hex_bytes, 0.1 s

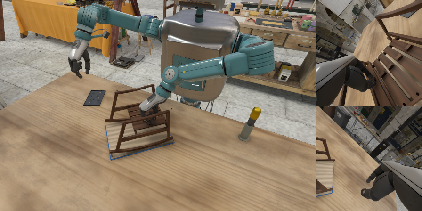R -317 391 668, 0 100 0, -46 0 -89, 12, tips 15 28 124, 15 66 125, 7 43 74. L -29 545 533, 6 99 -16, 94 0 34, 0, tips 15 -37 124, 16 -56 125, 6 -44 67. Base. Camera 678, 1 65 76, 100 -1 0

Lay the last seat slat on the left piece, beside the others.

800800800800800800E148008008008008008008008008007FF80281A80C8087F0FFF800800800800800800800800800800800800
